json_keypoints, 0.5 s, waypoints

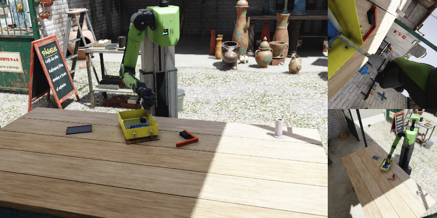R 582 -310 965, 79 -60 -5, 60 80 -6, 0, tips 37 65 102, 20 34 73, 5 33 72, -9 30 66. Base. Camera 2179 -751 1590, -88 30 -37, 34 94 -3
{"arm": {"points": [486.1, -237.8, 970.8, 575.5, -318.3, 965.4, 587.6, -302.4, 964.3], "thumb": [36.7, 65.2, 101.8], "index": [19.6, 34.4, 72.6], "middle": [5.4, 33.2, 71.6], "ring": [-8.7, 29.9, 65.8]}, "base": [0.0, 0.0, 0.000]}

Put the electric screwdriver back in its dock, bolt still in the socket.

{"arm": {"points": [484.9, -238.1, 980.9, 574.2, -318.7, 975.1, 586.3, -302.7, 973.9], "thumb": [34.2, 71.3, 98.4], "index": [22.0, 44.4, 53.6], "middle": [4.8, 45.2, 56.6], "ring": [-10.3, 43.9, 53.8]}, "base": [-0.1, 0.0, 0.000]}
